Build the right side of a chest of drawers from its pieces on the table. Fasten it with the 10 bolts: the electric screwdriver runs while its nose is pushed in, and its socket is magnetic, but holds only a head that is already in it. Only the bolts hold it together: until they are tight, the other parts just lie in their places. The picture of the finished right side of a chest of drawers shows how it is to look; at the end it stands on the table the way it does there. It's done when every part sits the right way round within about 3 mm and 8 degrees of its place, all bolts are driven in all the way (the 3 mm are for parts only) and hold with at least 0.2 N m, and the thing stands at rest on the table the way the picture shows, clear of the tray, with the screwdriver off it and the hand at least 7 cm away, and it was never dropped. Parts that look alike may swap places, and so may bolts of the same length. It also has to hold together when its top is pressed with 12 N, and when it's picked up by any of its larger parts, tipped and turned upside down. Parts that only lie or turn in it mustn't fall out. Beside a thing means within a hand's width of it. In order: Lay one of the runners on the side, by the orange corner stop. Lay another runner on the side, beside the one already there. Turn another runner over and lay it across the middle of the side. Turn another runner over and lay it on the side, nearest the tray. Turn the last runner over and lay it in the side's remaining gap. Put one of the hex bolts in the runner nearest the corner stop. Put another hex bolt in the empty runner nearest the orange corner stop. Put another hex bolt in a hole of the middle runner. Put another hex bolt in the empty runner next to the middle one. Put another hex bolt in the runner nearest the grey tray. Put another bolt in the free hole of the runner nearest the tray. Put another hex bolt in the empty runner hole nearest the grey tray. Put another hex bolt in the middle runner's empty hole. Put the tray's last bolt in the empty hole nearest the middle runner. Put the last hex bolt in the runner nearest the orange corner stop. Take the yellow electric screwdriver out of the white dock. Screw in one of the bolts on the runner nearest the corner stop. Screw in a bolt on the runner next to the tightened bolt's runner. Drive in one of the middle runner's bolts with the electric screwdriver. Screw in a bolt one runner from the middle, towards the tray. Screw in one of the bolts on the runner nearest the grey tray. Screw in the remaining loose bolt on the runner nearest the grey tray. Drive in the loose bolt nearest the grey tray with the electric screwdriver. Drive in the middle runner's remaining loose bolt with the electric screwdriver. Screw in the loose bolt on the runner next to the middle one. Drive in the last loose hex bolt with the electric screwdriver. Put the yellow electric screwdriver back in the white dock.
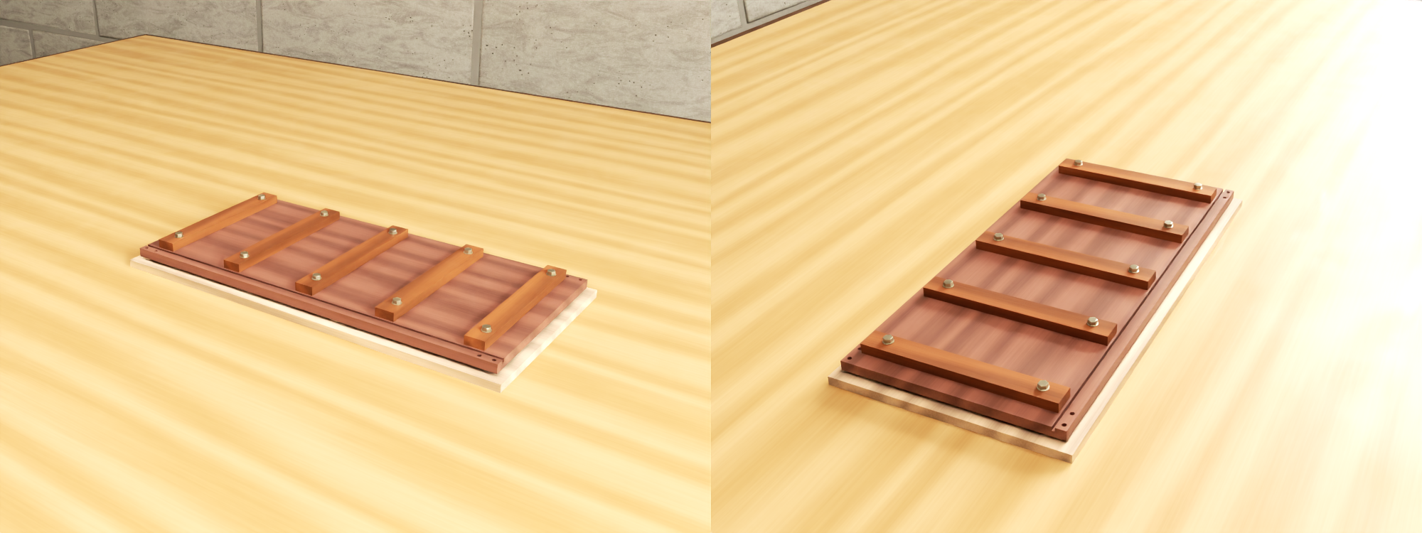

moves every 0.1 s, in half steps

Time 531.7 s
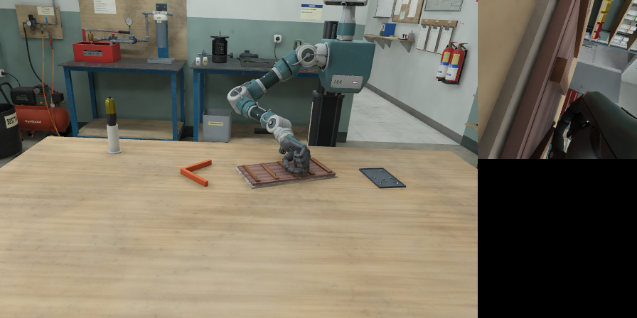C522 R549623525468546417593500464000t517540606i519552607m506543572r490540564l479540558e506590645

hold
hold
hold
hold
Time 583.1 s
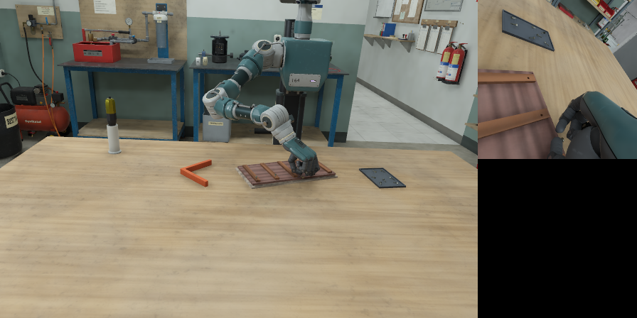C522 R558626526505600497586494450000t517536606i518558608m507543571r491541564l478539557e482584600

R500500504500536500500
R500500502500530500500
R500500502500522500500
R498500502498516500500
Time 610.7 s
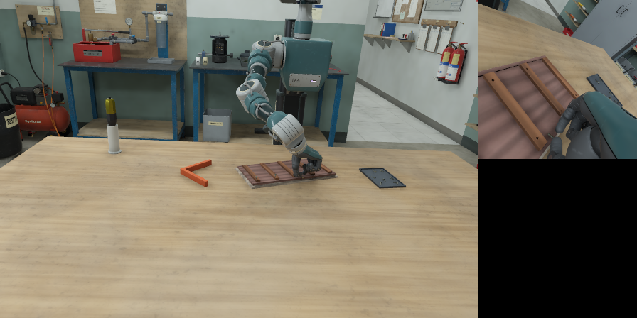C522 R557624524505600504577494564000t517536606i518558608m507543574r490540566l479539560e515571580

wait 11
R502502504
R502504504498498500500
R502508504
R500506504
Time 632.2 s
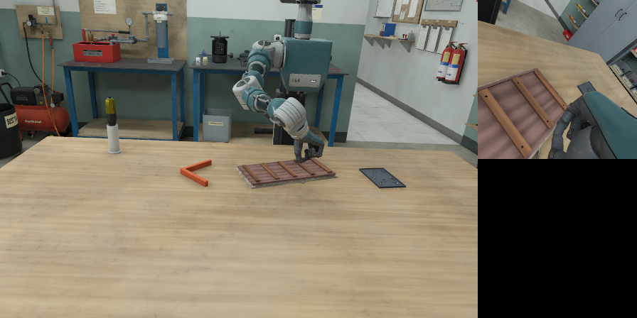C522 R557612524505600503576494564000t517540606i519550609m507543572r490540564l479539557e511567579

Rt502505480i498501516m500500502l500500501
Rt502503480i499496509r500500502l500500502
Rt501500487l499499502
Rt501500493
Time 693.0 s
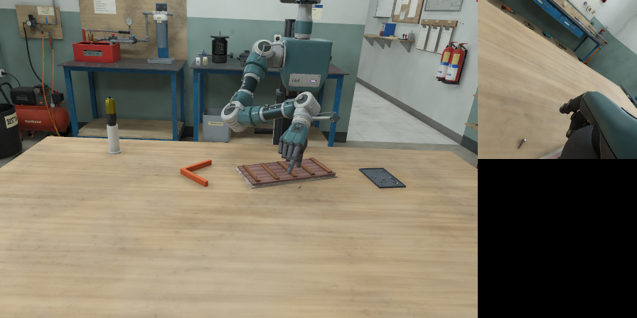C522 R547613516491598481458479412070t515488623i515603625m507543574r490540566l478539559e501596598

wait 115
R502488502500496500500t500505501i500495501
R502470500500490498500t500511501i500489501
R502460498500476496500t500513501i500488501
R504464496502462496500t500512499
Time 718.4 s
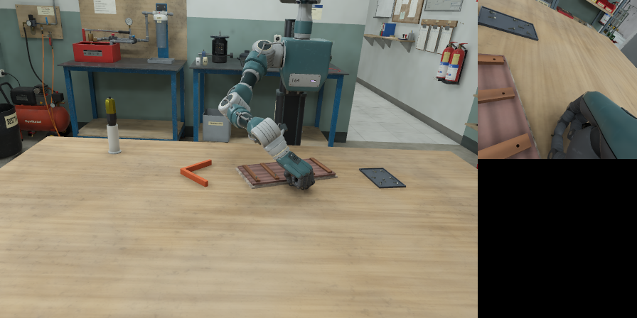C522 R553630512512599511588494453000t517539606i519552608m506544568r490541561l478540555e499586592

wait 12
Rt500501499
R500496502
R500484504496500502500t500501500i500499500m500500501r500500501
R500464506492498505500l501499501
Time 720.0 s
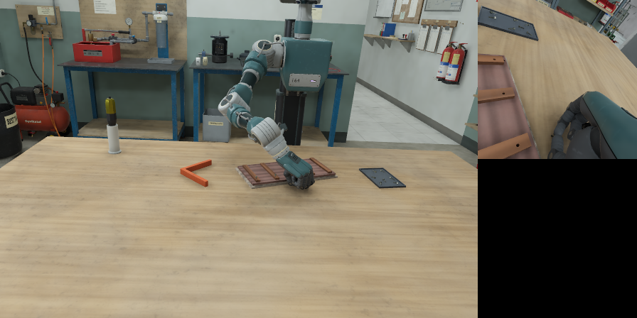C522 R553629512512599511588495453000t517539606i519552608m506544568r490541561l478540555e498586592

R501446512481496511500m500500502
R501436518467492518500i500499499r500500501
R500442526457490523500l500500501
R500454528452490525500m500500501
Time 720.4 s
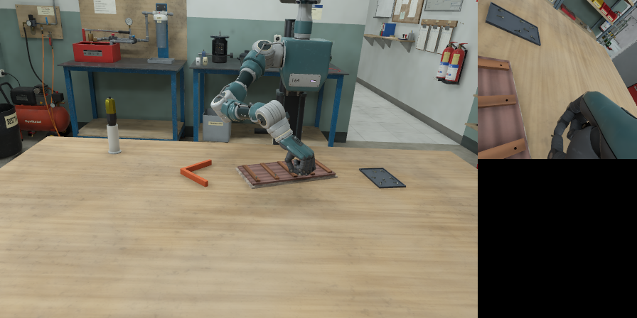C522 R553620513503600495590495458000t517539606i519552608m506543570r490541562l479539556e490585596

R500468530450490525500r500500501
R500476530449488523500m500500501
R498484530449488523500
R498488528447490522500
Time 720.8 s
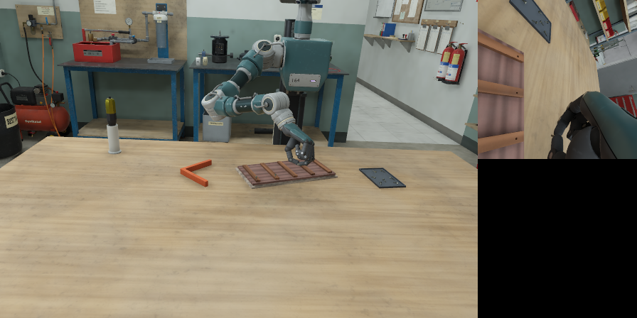C522 R551613518488591460594497466000t517539606i519552608m506543571r490541563l479540557e480586604

R500496528447490520500
R498502528447490520500
R498514526447492518500
R498528524449492515500
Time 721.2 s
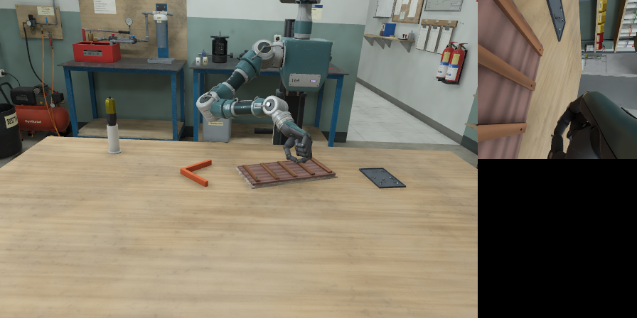C522 R550612522480565426596499473000t517540606i519552608m507543571r490541563l479540557e475592614

R499538520459492513500
R497542514473496510500
R498532506486498505500
R500518504
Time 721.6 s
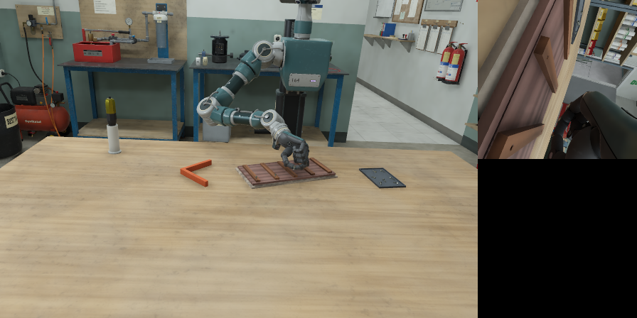C522 R550619525480547414597500477000t517540606i519552608m507543571r490541563l479540557e475599624

hold
hold
hold
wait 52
Rt499500500
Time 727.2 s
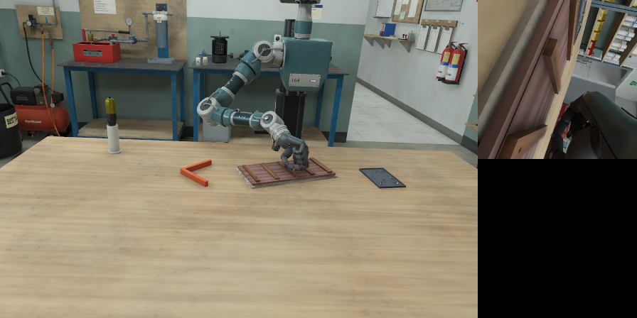C522 R550619525480546414597500477000t517540606i519552608m507543571r490541563l479540557e475599625

hold
hold
Rt501500500
hold
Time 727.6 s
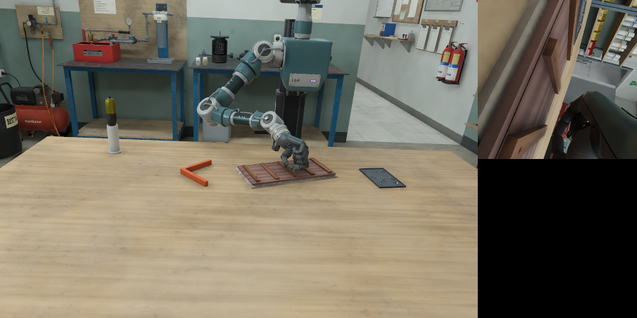C522 R550619525480546414597500477000t517539606i519552608m507543571r490541563l479540557e475599625

hold
hold
hold
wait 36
R502500500
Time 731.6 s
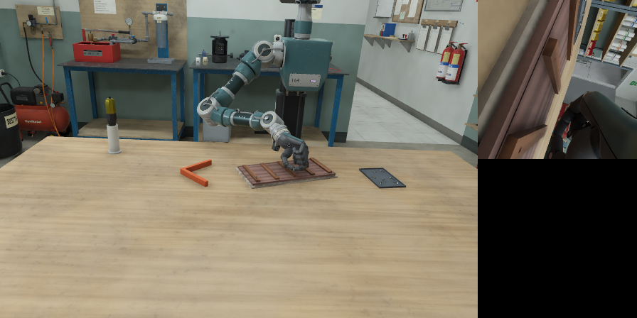C522 R550619525480546414597500477000t518539606i519552608m507543571r490541563l479540557e475599625

R502504500
R502506500
R502508502
R504506502
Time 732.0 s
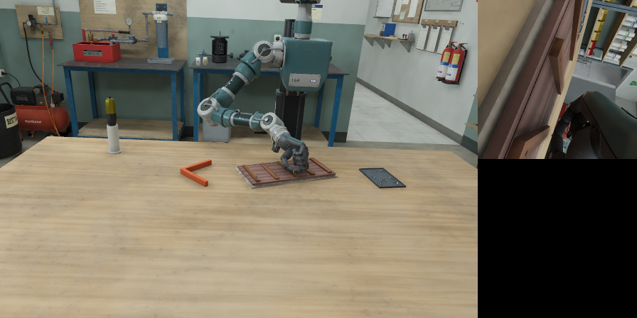C522 R550621524480546414597500477000t518539606i519552608m507543571r490541563l479540557e475600625

R504504502
R502502502
hold
hold
hold
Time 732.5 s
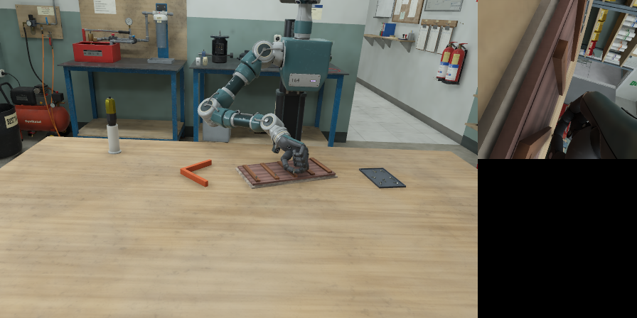C522 R550621524480546414597500477000t518539606i519552608m507543571r490541563l479540557e475600625

hold
hold
hold
hold
hold
hold
hold
hold
hold
hold
hold
hold
R502500502
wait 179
R500500502
hold
hold
R502500502
hold
hold
hold
hold
hold
hold
hold
hold
hold
hold
hold
hold
hold
hold
hold
hold
hold
hold
hold
hold
hold
hold
hold
hold
hold
hold
hold
hold
hold
hold
hold
hold
hold
hold
hold
hold
hold
hold
hold
hold
hold
hold
hold
hold
hold
hold
hold
hold
hold
hold
hold
hold
hold
hold
hold
hold
hold
hold
hold
hold
hold
hold
hold
hold
hold
hold
hold
hold
hold
hold
hold
hold
hold
hold
hold
hold
hold
hold
hold
hold
hold
hold
hold
hold
hold
hold
hold
hold
hold
hold
hold
hold
hold
hold
hold
hold
hold
hold
hold
hold
hold
hold
hold
hold
R502500504
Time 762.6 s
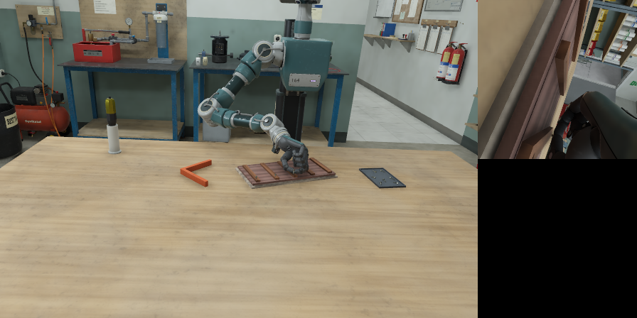C522 R550622524480546414597500477000t518539606i519552608m507543571r490541563l479540557e475600625

hold
hold
R500500500
hold
hold
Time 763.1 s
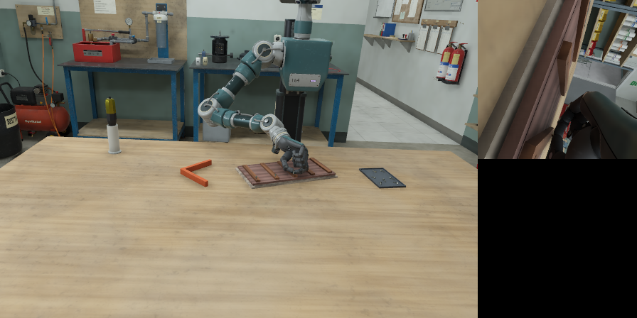C522 R549622524480546414597500477000t518539606i519552608m507543571r490541563l479540557e475600625

hold
hold
hold
hold
hold
hold
hold
hold
hold
hold
hold
hold
hold
hold
hold
hold
hold
hold
hold
hold
hold
hold
hold
hold
hold
hold
hold
hold
hold
hold
hold
hold
hold
hold
hold
hold
hold
hold
hold
hold
hold
hold
hold
hold
hold
hold
hold
hold
hold
hold
hold
hold
hold
hold
hold
hold
hold
hold
hold
hold
hold
hold
hold
hold
hold
hold
hold
hold
hold
hold
R504498504
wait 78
R502500500
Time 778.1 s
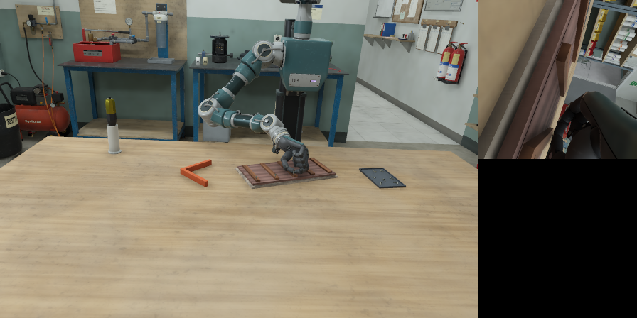C522 R550622525480546414597500477000t518539606i519552608m507543571r490541563l479540557e475600625

hold
hold
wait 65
Ri500499500
Rt500499500i500501500
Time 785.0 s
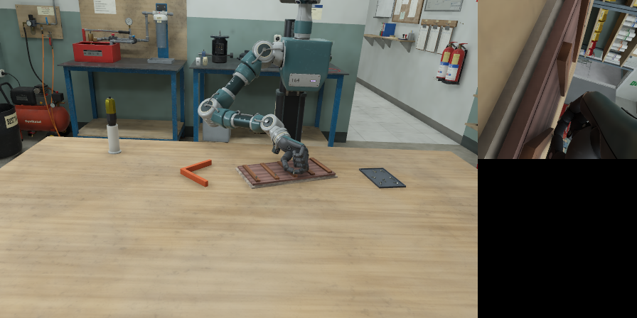C522 R550622524480546414597500477000t518539606i519552608m507543571r490541563l479540557e475600625

Rt500498500i500502500
Rt500497500i500503500
Rt500496500i499506500m500500501r500500501l500500501
Rt500498500m500500502r500500502l500500502
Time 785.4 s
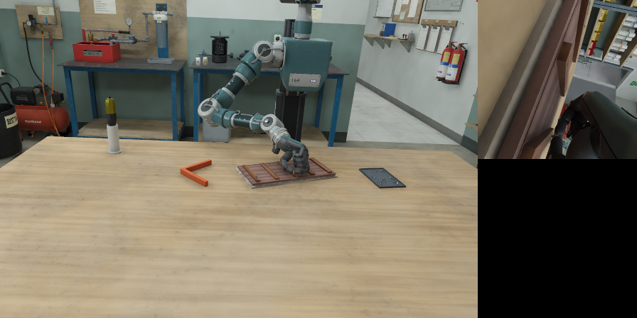C522 R550622524480546414597500477000t518536606i519557608m506543572r490541564l479540557e475600625

Rm500500502
Rm500500502
hold
R502498502
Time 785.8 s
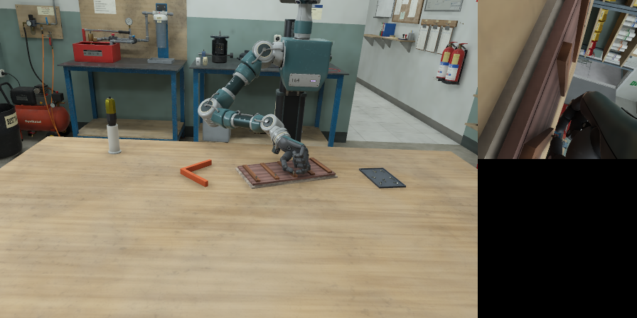C522 R550622524480546414597500477001t518535606i518559608m507543574r490541565l479540559e475600625

R502496502
R502492502r500500501
R502488502
R502484502
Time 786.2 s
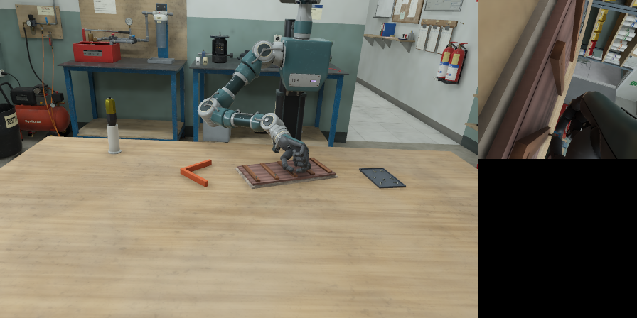C522 R550621524480546414597500477001t518536606i518559608m507543574r490541566l479540559e475600625

R502484502
R502488502
R502492502
R502496502
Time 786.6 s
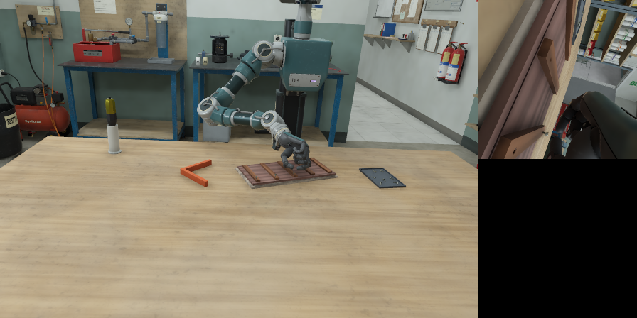C522 R550619525480547414597500477001t518536606i518559608m507543574r490541566l479540559e475599624

hold
hold
hold
hold
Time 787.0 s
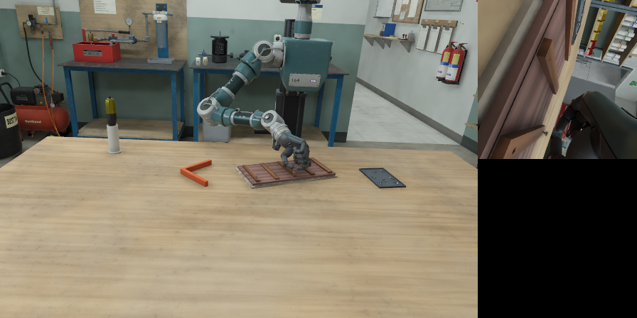C522 R550619525480546414597500477001t518536606i518559608m507543574r490541566l479540559e475599624

hold
hold
hold
hold
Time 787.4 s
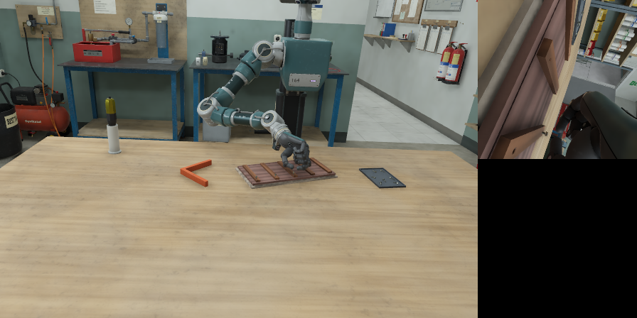C522 R550619525480546414597500477001t518536606i518559608m507543574r490541566l479540559e475599624

hold
hold
hold
hold
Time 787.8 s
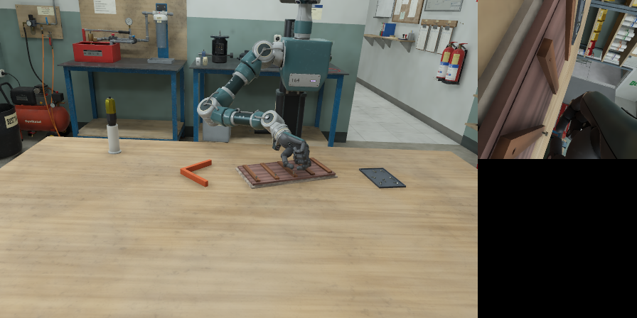C522 R550619525480546414597500477001t518536606i518559608m507543574r490541566l479540559e475599624

hold
hold
hold
hold
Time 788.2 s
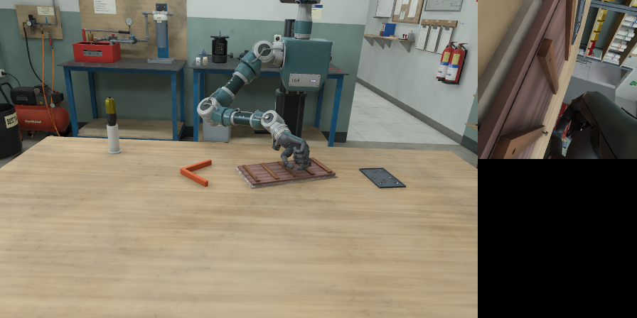C522 R550619525480546414597500477001t518536606i518559608m507543574r490541566l479540559e475599624

hold
hold
hold
hold
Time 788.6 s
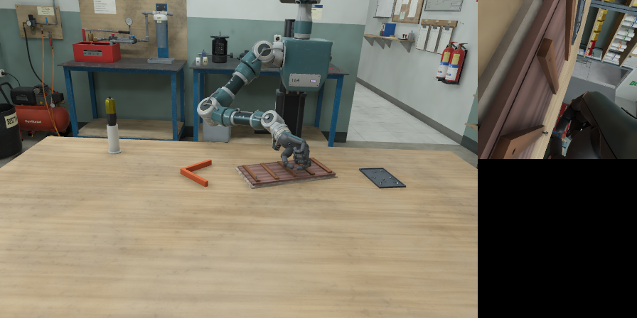C522 R550619525480546414597500477001t518536606i518559608m507543574r490541566l479540559e475599624

hold
hold
hold
hold
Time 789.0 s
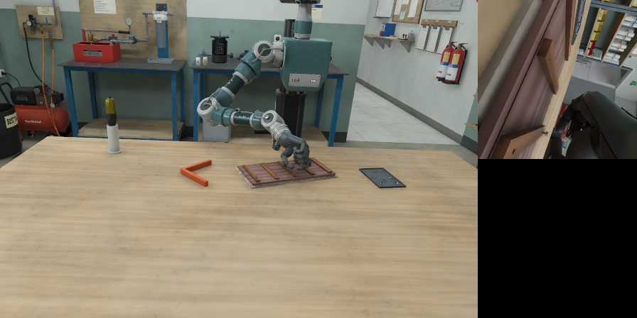C522 R550619525480546414597500477001t518536606i518559608m507543574r490541566l479540559e475599624

hold
hold
hold
hold
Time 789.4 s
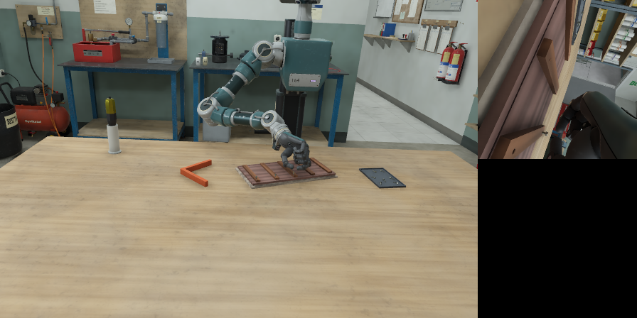C522 R550619525480546414597500477001t518536606i518559608m507543574r490541566l479540559e475599624

hold
hold
hold
hold
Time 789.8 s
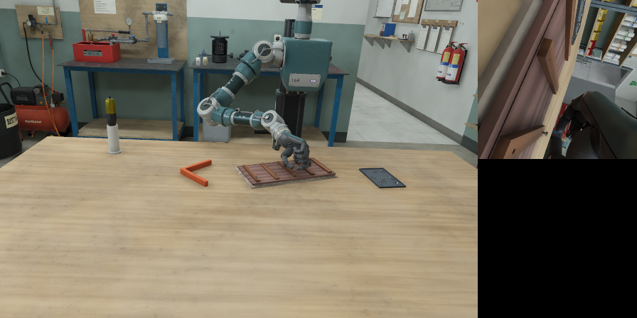C522 R550619525480546414597500477001t518536606i518559608m507543574r490541566l479540559e475599624

hold
hold
hold
hold
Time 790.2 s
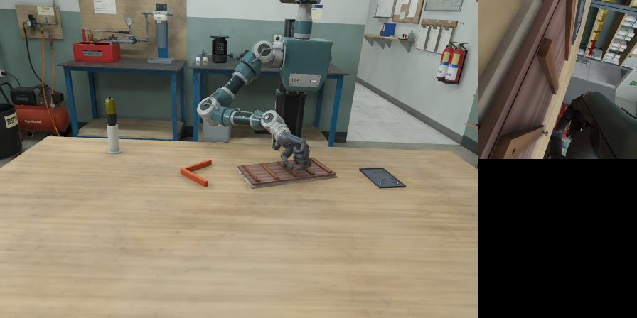C522 R550619525480546414597500477001t518536606i518559608m507543574r490541566l479540559e475599624

hold
hold
hold
hold
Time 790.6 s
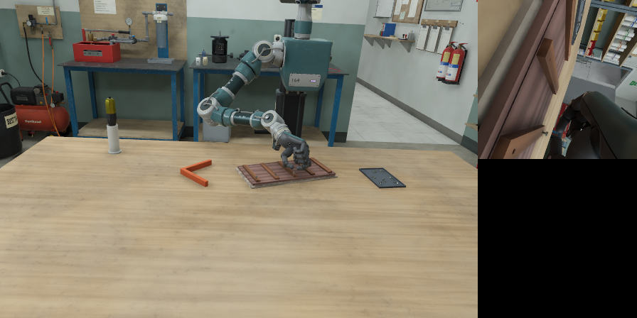C522 R550619525480546414597500477001t518536606i518559608m507543574r490541566l479540559e475599624

hold
hold
hold
hold
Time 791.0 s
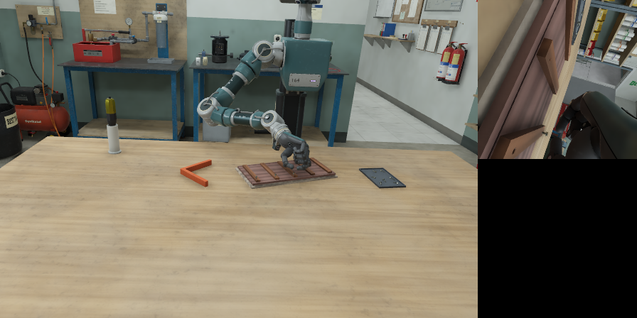C522 R550619525480546414597500477001t518536606i518559608m507543574r490541566l479540559e475599624

hold
hold
hold
hold
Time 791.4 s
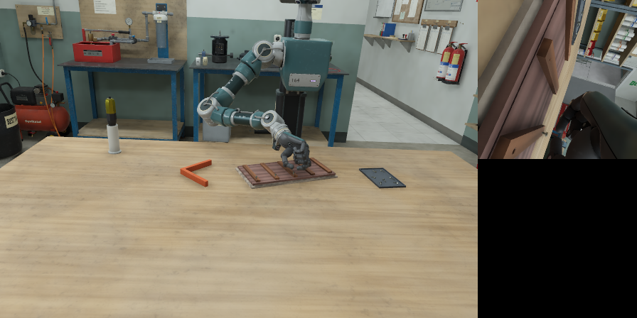C522 R550619525480546414597500477001t518536606i518559608m507543574r490541566l479540559e475599624

hold
hold
hold
hold
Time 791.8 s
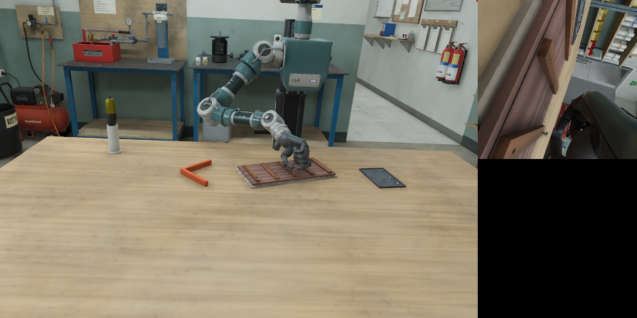C522 R550619525480546414597500477001t518536606i518559608m507543574r490541566l479540559e475599624

hold
hold
hold
hold
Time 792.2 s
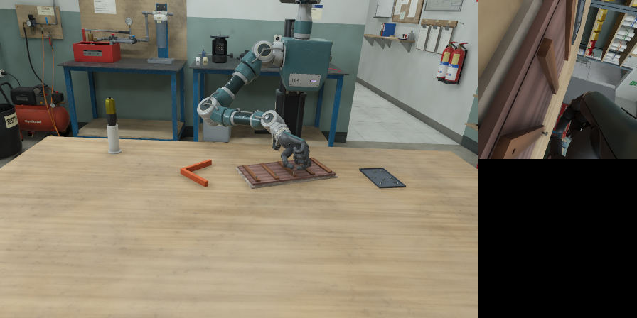C522 R550619525480546414597500477001t518536606i518559608m507543574r490541566l479540559e475599624

hold
hold
hold
hold
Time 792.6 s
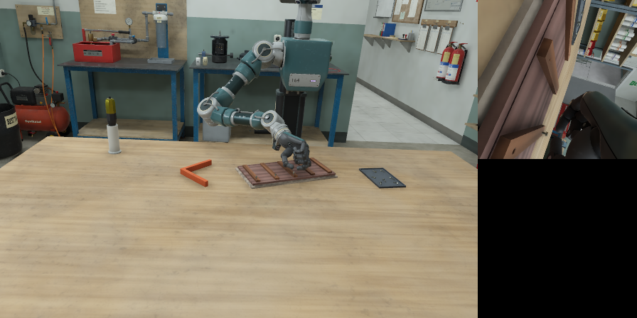C522 R550619525480546414597500477001t518536606i518559608m507543574r490541566l479540559e475599624

hold
hold
hold
hold
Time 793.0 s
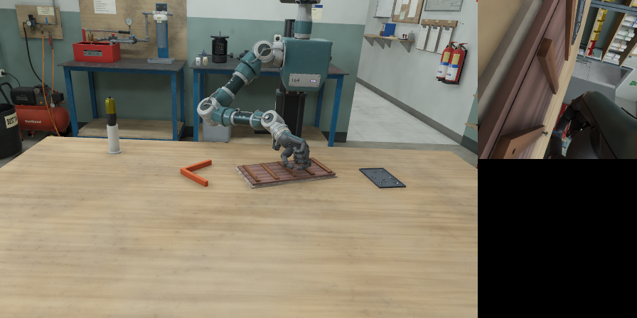C522 R550619525480546414597500477001t518536606i518559608m507543574r490541566l479540559e475599624

hold
hold
hold
hold
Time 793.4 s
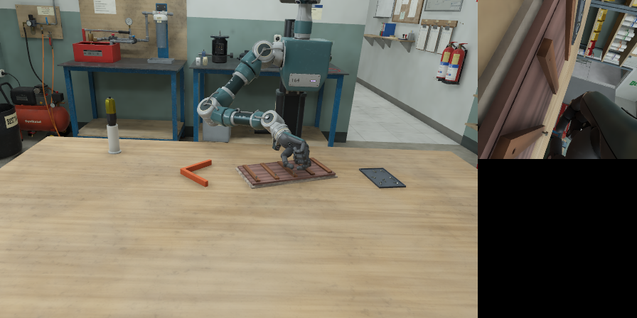C522 R550619525480546414597500477001t518536606i518559608m507543574r490541566l479540559e475599624

hold
hold
hold
hold
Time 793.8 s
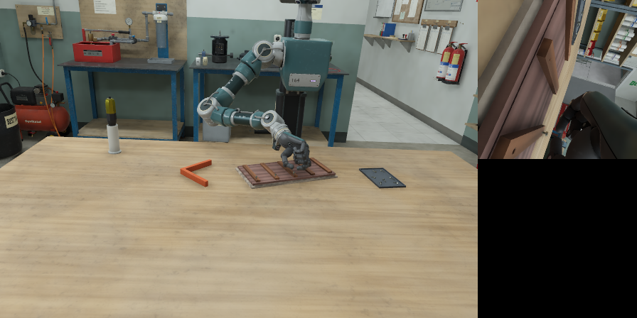C522 R550619525480546414597500477001t518536606i518559608m507543574r490541566l479540559e475599624

hold
hold
hold
hold
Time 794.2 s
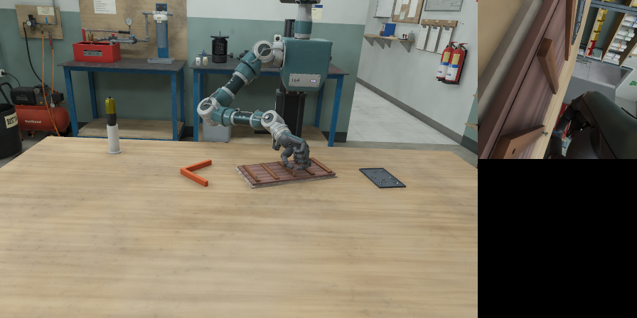C522 R550619525480546414597500477001t518536606i518559608m507543574r490541566l479540559e475599624

hold
hold
hold
hold
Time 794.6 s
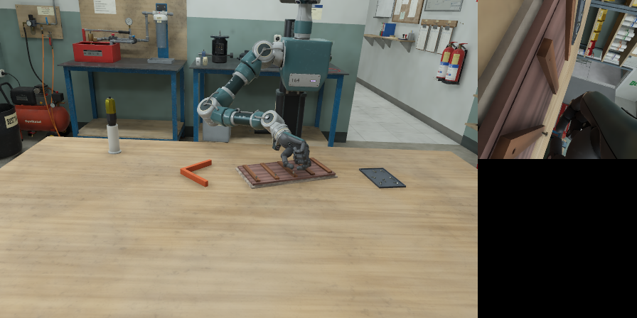C522 R550619525480546414597500477001t518536606i518559608m507543574r490541566l479540559e475599624

hold
hold
hold
hold
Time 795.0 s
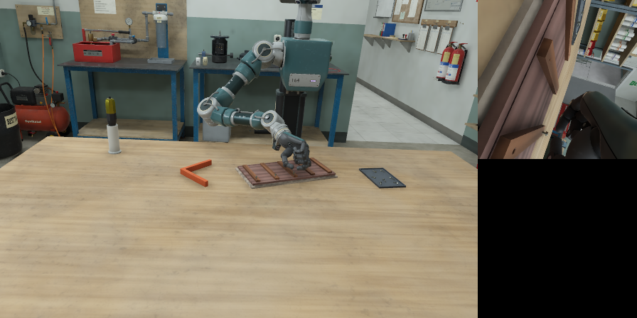C522 R550619525480546414597500477001t518536606i518559608m507543574r490541566l479540559e475599624

hold
hold
hold
hold
